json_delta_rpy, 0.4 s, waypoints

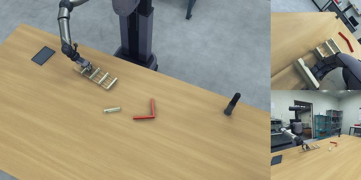R 531 -40 20, -5 3 -100, -7 100 3, 34, tips 12 13 104, 17 60 105, 3 60 105, -11 61 102. Base. Camera 1379 789 1552, -47 -25 -85, -46 89 -1

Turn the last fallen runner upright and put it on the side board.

{"arm": {"position": {"x": -0.4, "y": 1.0, "z": 25.8}, "rotation": {"roll": 0.0, "pitch": -0.1, "yaw": -0.1}, "grip": 0.37, "thumb": {"thumb_x": 0.0, "thumb_y": 4.6, "thumb_z": 1.1}, "index": {"index_x": 0.0, "index_y": 0.1, "index_z": 0.2}, "middle": {"middle_x": 0.0, "middle_y": 0.1, "middle_z": 0.0}, "ring": {"ring_x": 0.0, "ring_y": -0.4, "ring_z": 0.0}}, "base": {"forward": -0.1, "left": 0.1, "turn_left": 0.0}}
